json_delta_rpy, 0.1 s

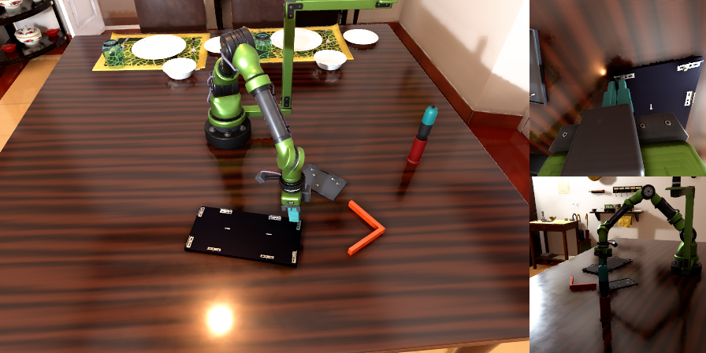R 436 184 33, 3 9 -100, 97 -26 1, 6. Camera 1111 41 865, -71 6 -70, 9 100 0

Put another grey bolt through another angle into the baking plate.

{"arm": {"position": {"x": 0.6, "y": 0.5, "z": -1.3}, "grip": 0.05}}
